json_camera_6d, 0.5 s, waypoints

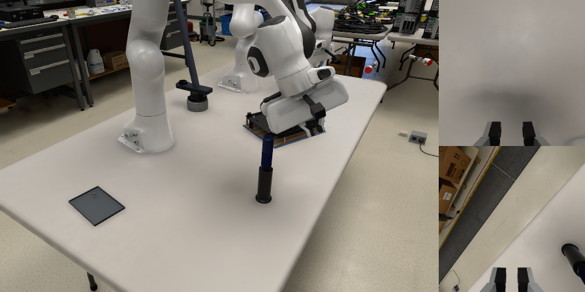R 240 -42 793, 43 87 24, -90 42 8, 13. L 504 -403 1618, 1 86 51, -79 32 -52, 24. Camera 1375, -1 -86 -51
{"right": {"position": [0.240, -0.042, 0.793], "rotation": [0.028, 0.251, -0.968, -0.904, 0.419, 0.082], "gripper": 0.013}, "left": {"position": [0.504, -0.403, 1.618], "rotation": [0.607, 0.401, -0.686, -0.794, 0.321, -0.516], "gripper": 0.024}}

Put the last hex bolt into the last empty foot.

{"right": {"position": [0.138, -0.003, 0.736], "rotation": [-0.457, 0.333, -0.825, -0.791, 0.273, 0.548], "gripper": 0.013}, "left": {"position": [0.503, -0.403, 1.618], "rotation": [0.607, 0.401, -0.686, -0.794, 0.321, -0.516], "gripper": 0.024}}
